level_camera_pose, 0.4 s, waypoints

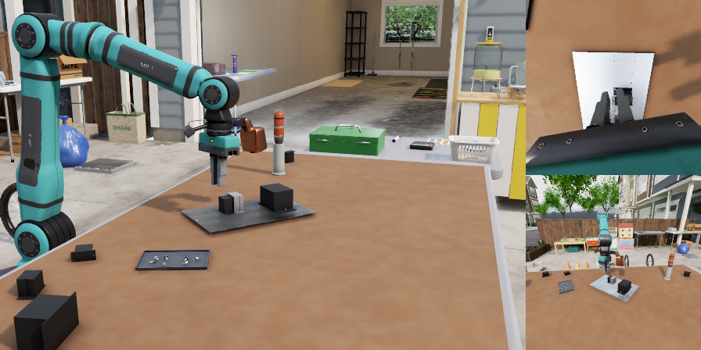R -117 370 1393, -4 100 -3, -69 0 73, 14. Camera 475, 0 25 97, 100 0 0
R471592598496600497431500573014

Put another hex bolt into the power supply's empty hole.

R470592589506600502472500596014
